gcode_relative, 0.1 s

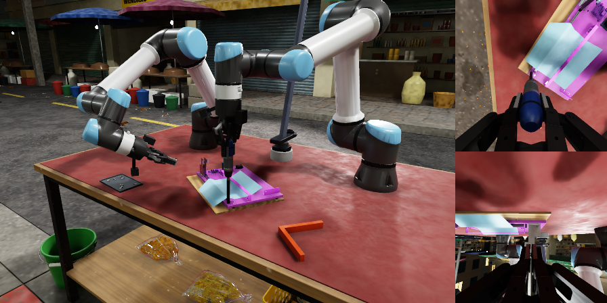R 521 -190 101, -76 44 -48, -50 -86 0, 2. L 542 85 203, 0 0 -100, -100 -8 0, 29. Camera 1262 600 482, -77 -55 -31, -58 81 0

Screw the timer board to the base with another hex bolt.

T1 G91 G1 X0.0 Y0.0 Z0.0 A0.0 B0.0 C0.0 S0.8
T2 G91 G1 X0.0 Y0.0 Z0.0 A0.0 B0.0 C0.0 S0.0
